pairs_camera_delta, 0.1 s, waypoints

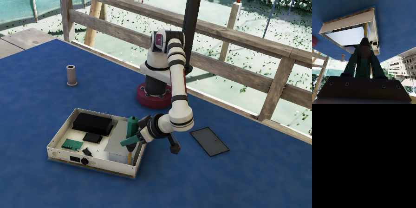R -88 112 900, -63 31 71, -55 46 -69, 34. Camera 768, 9 -81 -58

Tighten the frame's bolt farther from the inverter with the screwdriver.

position x=+0 y=-1 z=+0 rotation rx=-0.1 ry=+0.0 rz=-0.1 grip=-34
